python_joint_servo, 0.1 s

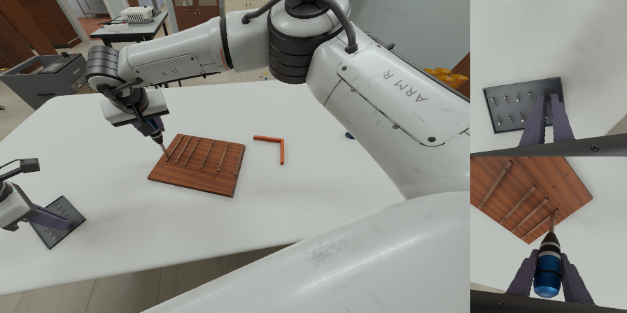R joints 107 -6 -110 67 -95 66 -109, 605 88 159, 51 5 -86, -10 99 0, 37. L joints 65 68 -71 98 80 -87 156, 446 395 26, 0 0 -100, -79 -61 0, 11. Torso joints 289. Base. Head -20 50. Camera 142 -26 494, 60 -22 -77, -34 -94 0
right.servo_j([1.864, -0.101, -1.912, 1.173, -1.665, 1.146, -1.899])
right.gripper.move(0.037)
left.servo_j([1.133, 1.187, -1.235, 1.709, 1.403, -1.520, 2.725])
left.gripper.move(0.011)
torso.move(0.289)
base.move(0.000, 0.000, 0.000)
head.move(-0.348, 0.874)

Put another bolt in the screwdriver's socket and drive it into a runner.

right.servo_j([1.868, -0.100, -1.908, 1.174, -1.661, 1.150, -1.900])
right.gripper.move(0.027)
left.servo_j([1.133, 1.187, -1.234, 1.710, 1.403, -1.520, 2.725])
